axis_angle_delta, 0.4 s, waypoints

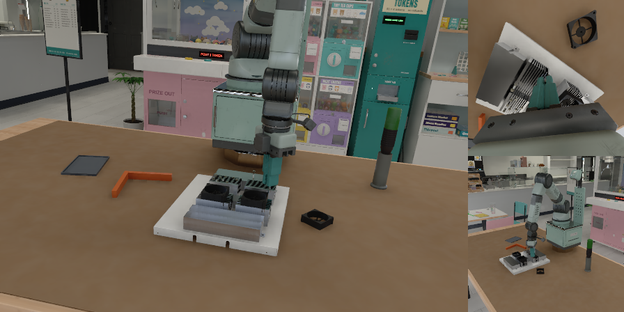R 376 95 86, 0 0 -100, 71 70 0, 5. Camera 1210 152 428, -93 -17 -33, -20 98 7

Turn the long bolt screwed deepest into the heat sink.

position: 0.0 -0.1 0.0; rotation: 0.00 0.00 1.00 48.8; gripper: 0.0
